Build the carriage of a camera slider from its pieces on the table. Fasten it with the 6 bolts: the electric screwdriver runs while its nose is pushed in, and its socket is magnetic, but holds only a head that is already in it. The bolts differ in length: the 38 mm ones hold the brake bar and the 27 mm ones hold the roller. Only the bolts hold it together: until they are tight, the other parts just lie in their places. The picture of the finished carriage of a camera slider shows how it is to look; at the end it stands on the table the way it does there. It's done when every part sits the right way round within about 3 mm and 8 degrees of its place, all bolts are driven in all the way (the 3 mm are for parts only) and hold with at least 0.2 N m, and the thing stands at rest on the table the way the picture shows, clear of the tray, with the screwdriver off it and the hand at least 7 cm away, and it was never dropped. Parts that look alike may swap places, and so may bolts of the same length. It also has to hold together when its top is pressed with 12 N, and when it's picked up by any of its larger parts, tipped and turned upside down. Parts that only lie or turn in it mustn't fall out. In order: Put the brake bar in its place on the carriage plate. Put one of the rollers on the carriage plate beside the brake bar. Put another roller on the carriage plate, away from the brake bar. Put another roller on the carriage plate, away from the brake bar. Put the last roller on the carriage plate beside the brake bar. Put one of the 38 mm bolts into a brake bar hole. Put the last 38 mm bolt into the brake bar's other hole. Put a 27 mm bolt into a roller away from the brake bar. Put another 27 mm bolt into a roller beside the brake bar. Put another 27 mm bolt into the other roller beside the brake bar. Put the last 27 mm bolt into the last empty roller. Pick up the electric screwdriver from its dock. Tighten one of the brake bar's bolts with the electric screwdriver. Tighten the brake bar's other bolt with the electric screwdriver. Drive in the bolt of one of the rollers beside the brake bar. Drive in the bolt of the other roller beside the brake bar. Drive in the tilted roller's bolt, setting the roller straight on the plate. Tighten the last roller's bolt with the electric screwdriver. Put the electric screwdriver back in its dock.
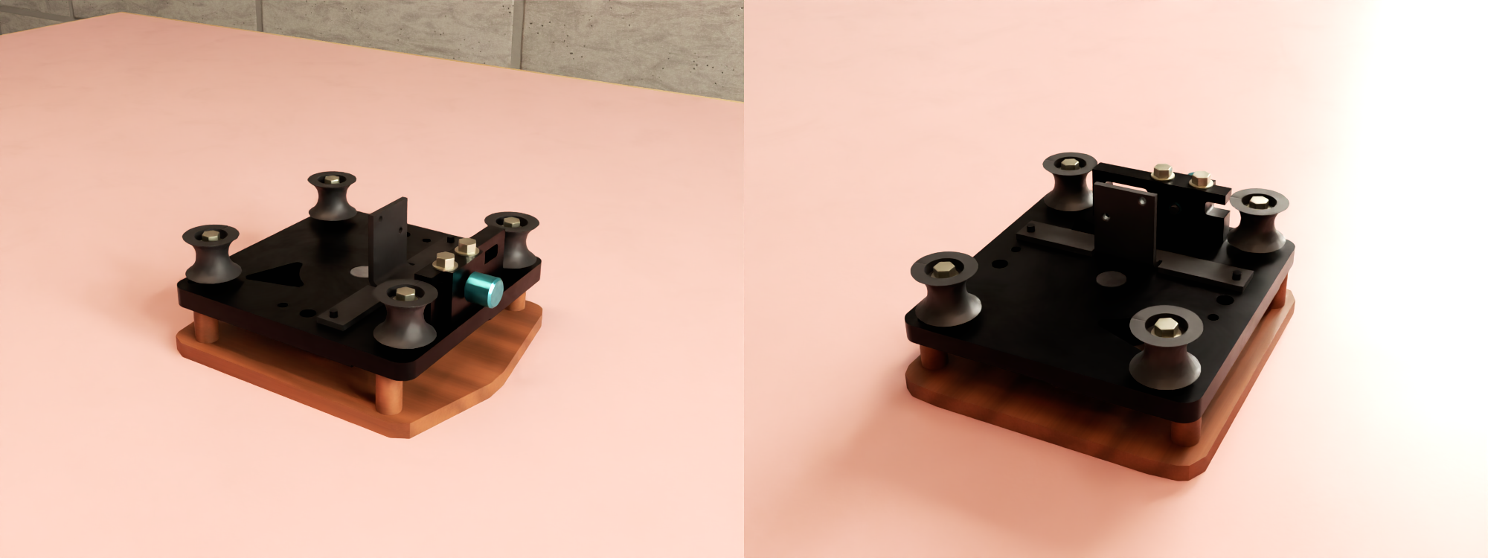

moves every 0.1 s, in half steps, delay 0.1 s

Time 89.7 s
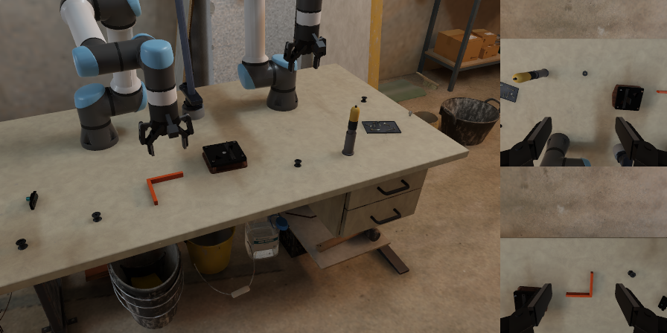C536 R448670501500600500409500459085 L550647591500600501409500459085

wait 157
R484506501500502500500
R463512504500504500496
R439518507500508500500
R422524511500510500494
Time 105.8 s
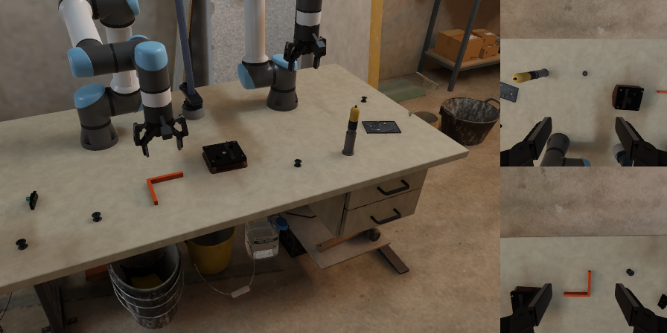C536 R443672502500600500408500461081 L550647591500600501409500459085

R412526512500512500500
R407528508500512500497
R408530509500512500500
R409530512499512502500
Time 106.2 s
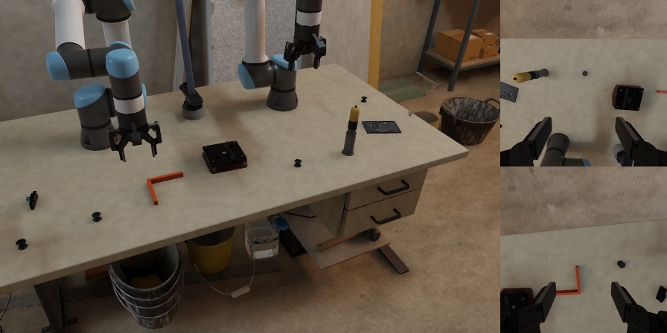C536 R421679504501600501404501470076 L550647591500600501409500459085

R410528513499512502500
R409526512499512502495
R409528512501512503500
R409528512502510501500
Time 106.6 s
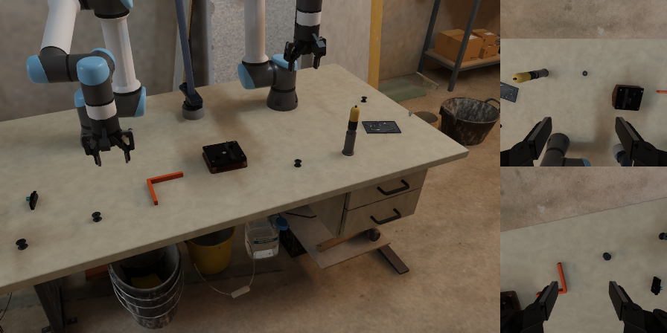C536 R401685507500600500402500479071 L550647591500600501409500459085

R409528512500512500500
R410526511499512502495
R409528512501512503500
R409530512501512503497
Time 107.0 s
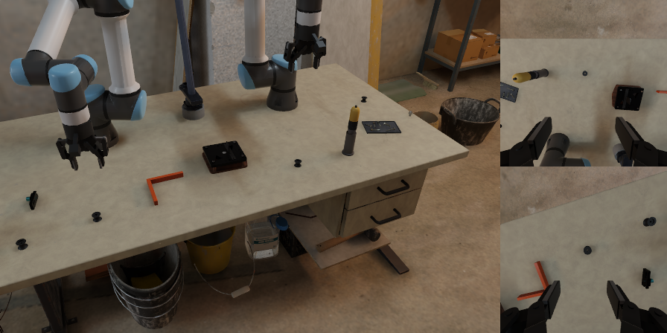C536 R380691510501600500401501488066 L550647591500600501409500459085

R407532511499512502500
R408532509499512502500
R413530510501510503500
R420524510501510503497
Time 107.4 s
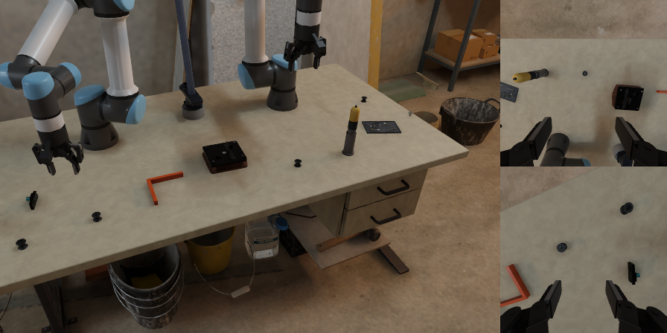C536 R363698512501600500400501496063 L550647591500600501409500459085

R435520509499508502500
R454514507500506500500
R476508503
R493502500
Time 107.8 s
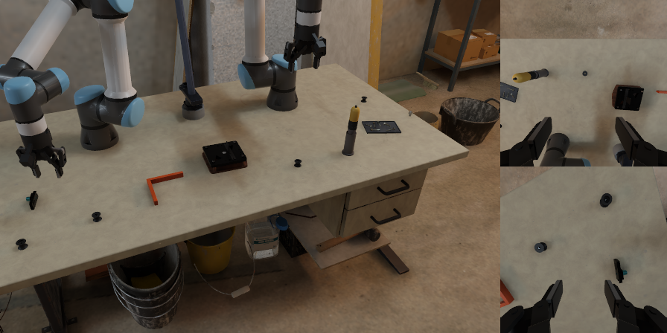C536 R350702514501600500400501501060 L550647591500600501409500459085

R500500500501500503500
hold
R500500500
hold
hold
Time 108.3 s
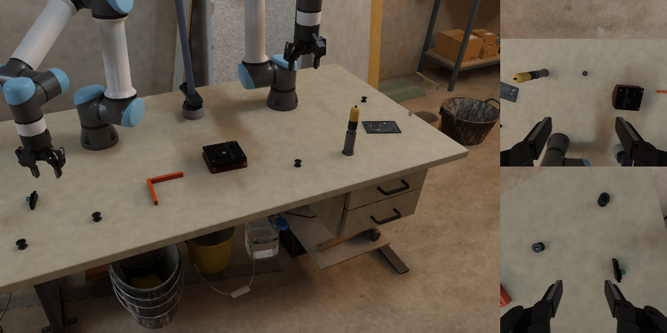C536 R350702514500600500400500501060 L550647591500600501409500459085

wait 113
R500500500500500500496 L500500500500500500497
R486510503500496500500 L501514498
R468524507500492500490 L499536497500502500495
R449540513500486500500 L502562494
R435552520500482500494 L503582492500502500494
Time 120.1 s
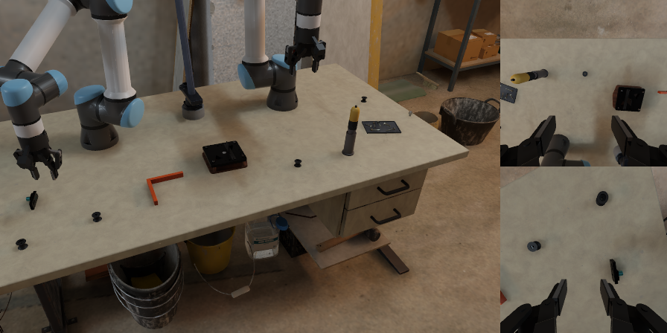C536 R347704515500600501400500498049 L550650590500600501409500460077

R428558523500480500500 L503594492500504500500
R429554521499482502497 L501596491498504499495
R441544518499484502500 L500596490
R460532511499488502500 L500596490498502499494
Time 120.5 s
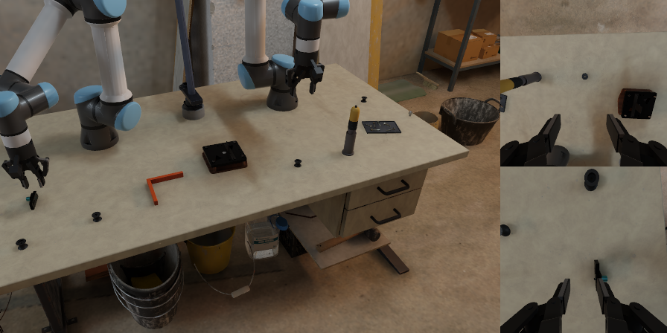C536 R332716519501600500401501484041 L550670588500600501408500462066

R479516505 L501598491498504499500
R493504503 L501598491498504499494
L502598490
R500500500 L502598487498504499495
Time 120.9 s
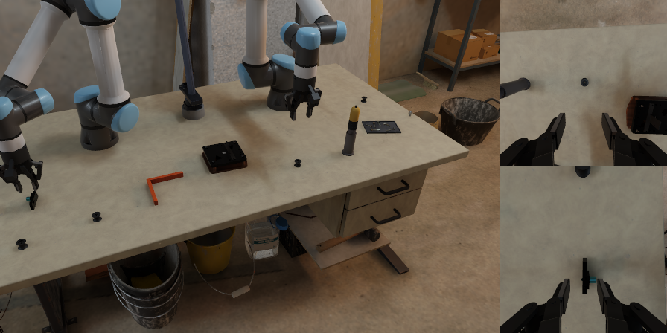C536 R326720521500600500402500479040 L550691586500600502407501464053

L501598488
L498598492499504502496
L499594494
L502588494498502499500
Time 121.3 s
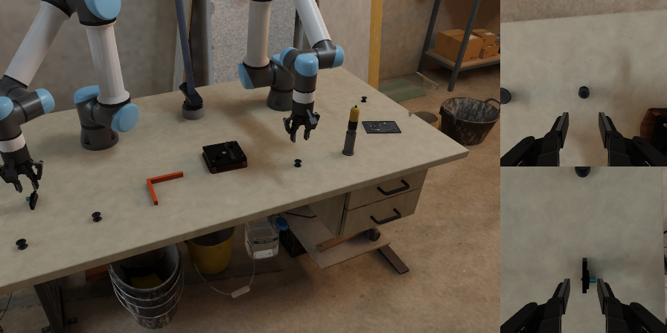C536 R326720521500600500402500479040 L551713584500600502406500466045

L502568494
L501548496
L501526498
hold
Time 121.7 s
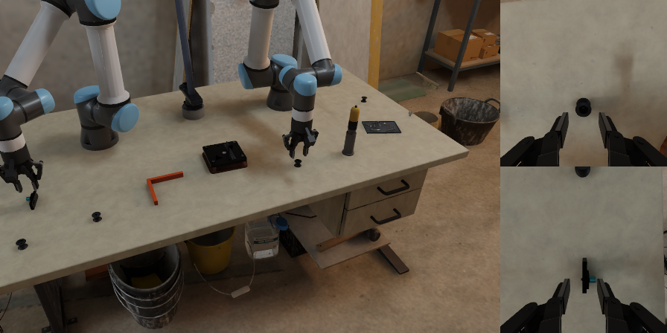C536 R326720521500600500402500479040 L551728583500600502406500467045

L500500500
hold
hold
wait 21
R500500500500500500494
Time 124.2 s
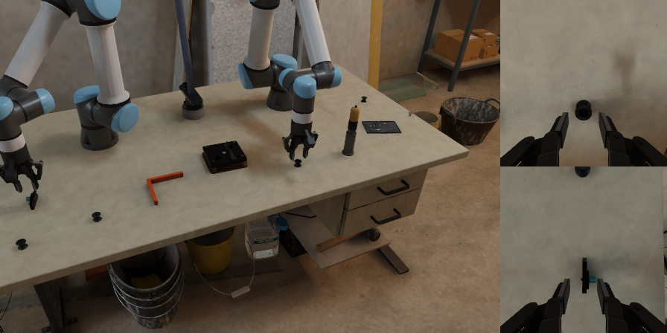C536 R326720521500600500402500479040 L551729583500600501406500467045

R498510499
R498526496
R498542496501502498496
R499552497
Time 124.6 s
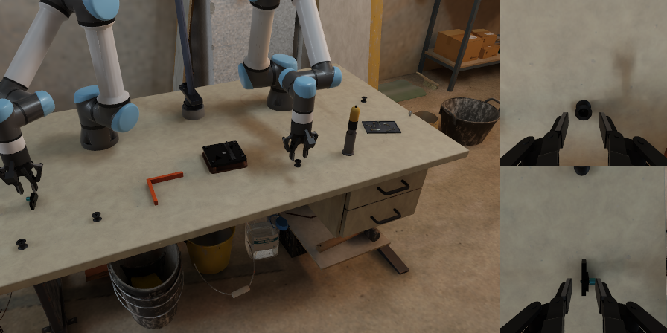C536 R326723520500600500402500479034 L551729583500600501406500467045

R498548499500502500500
R500536500
R500520500
R500510500
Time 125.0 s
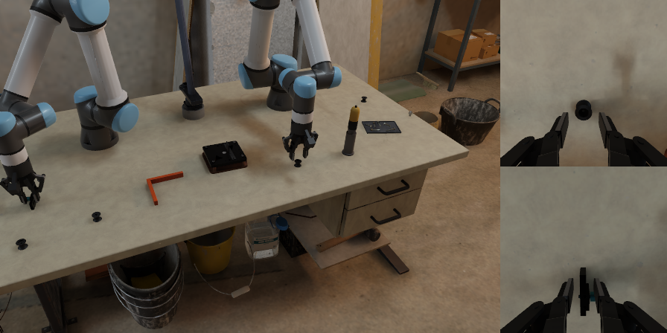C536 R326732520500600501402501481030 L551729583500600501406500467045

hold
R500500500
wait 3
R502502501
R503502499500500500470
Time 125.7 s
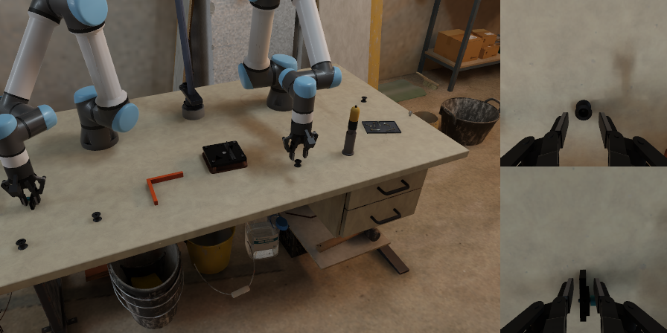C536 R326734520500600500402500481030 L551729583500600501406500467045

hold
hold
hold
hold
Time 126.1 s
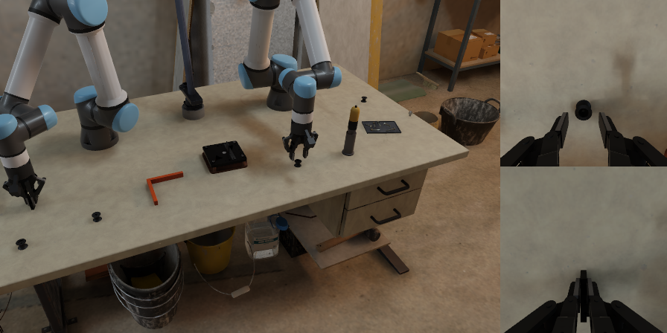C536 R326734520500600500402500481008 L551729583500600501406500467045

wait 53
R500494500
R500474500
R502450501500498500500
R511422505500492500500
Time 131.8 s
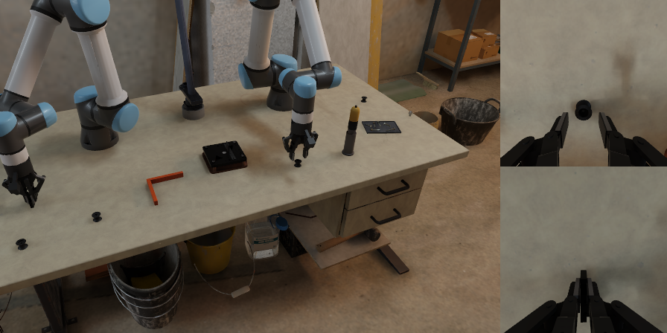C536 R326730520500600500402500480008 L551729583500600501406500467045

R528410512502484501500
R547412520502476501500
R561426528503468499500
R576448534501458498500
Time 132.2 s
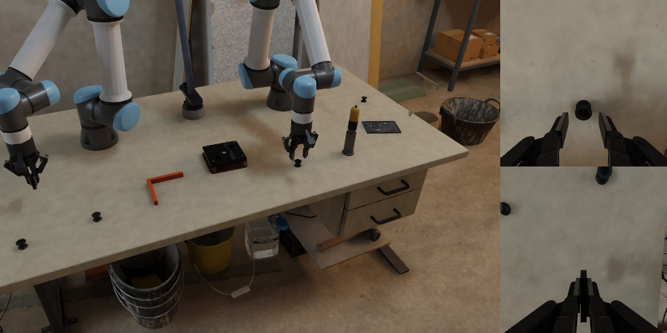C536 R333712523499600500406499467008 L551729583500600501406500467045

R587470539501450498500
R592484542501448498500
R594490543501448498500
R596494547501446498500
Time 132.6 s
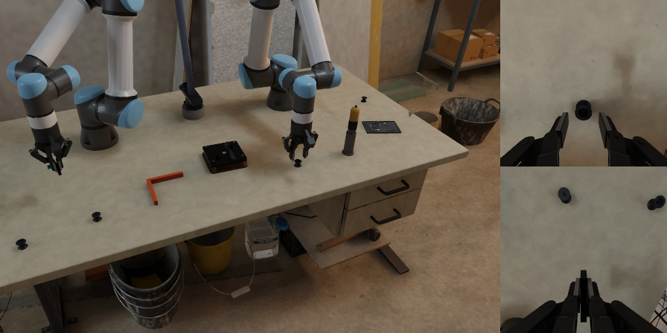C536 R355706533499600500428499431008 L551729583500600501406500467045

R593498545501446498500
R593500545501446498500
R591500544501446498500
R591500544501448498500
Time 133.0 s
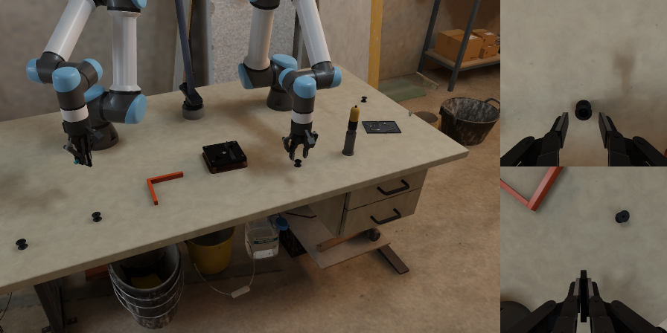C536 R373705542499600500456500410008 L551729583500600501406500467045

R594500543501448498500
R597500543501446498500
R598500544499446497500
R598498544501446496500
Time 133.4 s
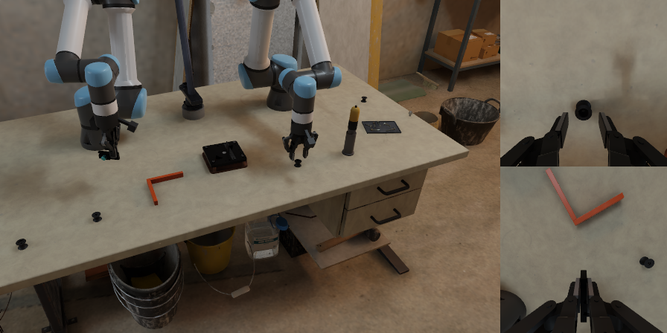C536 R396705553498600500500500400008 L551729583500600501406500467045

R597498546502446497500
R596498545501448498500
R596502545501448498500
R594502543501446498500
